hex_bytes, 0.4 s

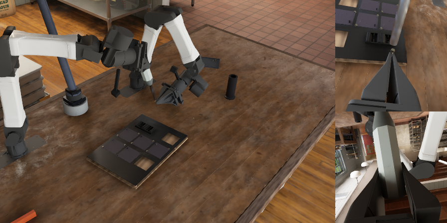R -61 603 1062, 54 30 78, -83 5 56, 34. L -9 797 1123, -60 42 -68, -75 -1 66, 2. Camera 883, 2 60 80, 100 -4 0

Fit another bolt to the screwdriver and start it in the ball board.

800800800800800800AEB86C7E77FB8258897DCFFF
